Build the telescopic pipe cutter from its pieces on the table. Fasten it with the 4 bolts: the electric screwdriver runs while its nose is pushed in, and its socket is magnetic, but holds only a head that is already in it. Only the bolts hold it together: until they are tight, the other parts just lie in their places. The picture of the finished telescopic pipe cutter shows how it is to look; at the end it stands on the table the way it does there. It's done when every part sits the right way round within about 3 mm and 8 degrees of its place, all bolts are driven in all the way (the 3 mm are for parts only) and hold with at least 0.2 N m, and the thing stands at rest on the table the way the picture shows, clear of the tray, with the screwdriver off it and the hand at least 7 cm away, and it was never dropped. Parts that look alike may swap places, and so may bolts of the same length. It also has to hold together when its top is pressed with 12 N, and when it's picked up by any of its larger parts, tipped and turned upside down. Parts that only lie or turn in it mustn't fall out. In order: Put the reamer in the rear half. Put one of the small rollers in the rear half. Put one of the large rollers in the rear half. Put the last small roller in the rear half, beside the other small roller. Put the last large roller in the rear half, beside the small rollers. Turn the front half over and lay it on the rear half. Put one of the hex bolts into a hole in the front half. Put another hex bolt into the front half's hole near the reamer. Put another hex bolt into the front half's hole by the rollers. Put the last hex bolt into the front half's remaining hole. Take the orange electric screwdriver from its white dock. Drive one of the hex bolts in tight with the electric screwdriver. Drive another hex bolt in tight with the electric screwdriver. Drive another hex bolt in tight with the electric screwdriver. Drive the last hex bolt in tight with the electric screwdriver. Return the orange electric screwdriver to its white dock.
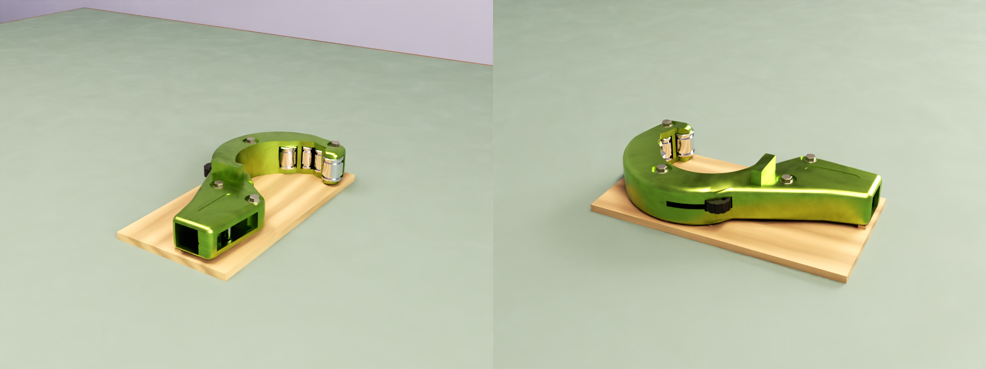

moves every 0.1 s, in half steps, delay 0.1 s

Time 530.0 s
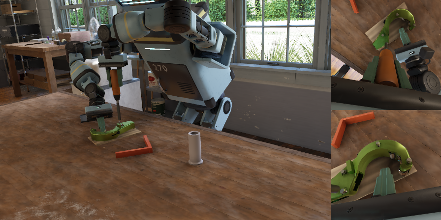C518 R425624573523564427405500470000e383550674 L443578588500600499404500528032e509512550

hold
hold
hold
hold
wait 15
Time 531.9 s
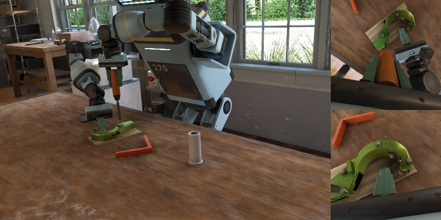C518 R425624573523564427405500470000e383550674 L443578588500600499404500528032e509512550

hold
hold
hold
hold
